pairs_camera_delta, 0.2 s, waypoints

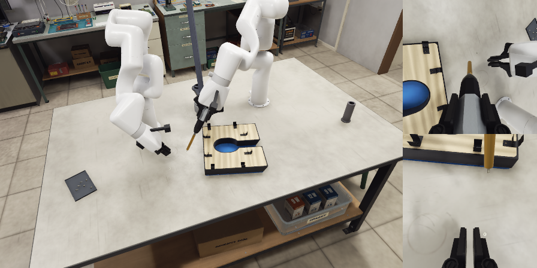R -162 71 1219, 61 55 57, 14 63 -76, 8. L 12 -80 1122, -40 80 46, -92 -34 -20, 29. Camera 923, -6 -77 -64

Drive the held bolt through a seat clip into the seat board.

R: position x=+0 y=+0 z=+0 rotation rx=+0.0 ry=+0.0 rz=-0.1 grip=+1 | L: position x=+12 y=-5 z=-14 rotation rx=+9.3 ry=-0.4 rz=-23.3 grip=-29
